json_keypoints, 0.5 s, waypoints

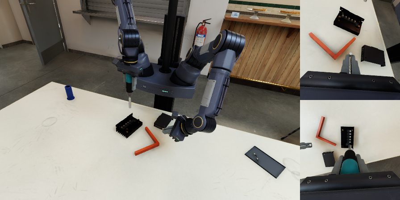R 406 -72 1011, 2 0 -100, -18 -98 0, 33. L 462 143 842, -26 -67 -69, -96 10 26, 3. Base. Camera 1037 223 1420, -78 -24 -57, -33 94 6
{"right": {"points": [403.6, -71.1, 1130.7, 411.1, -45.5, 1010.7, 401.3, -97.8, 1010.7]}, "left": {"points": [493.2, 223.6, 925.1, 451.2, 143.8, 845.1, 473.1, 141.5, 839.1]}, "base": [0.0, 0.0, 0.000]}

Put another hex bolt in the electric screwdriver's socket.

{"right": {"points": [436.0, -17.0, 1130.4, 440.9, -7.5, 1010.4, 437.7, -27.4, 1010.4]}, "left": {"points": [496.5, 133.2, 924.8, 460.2, 48.7, 847.0, 479.3, 42.8, 847.1]}, "base": [0.0, 0.1, 0.000]}
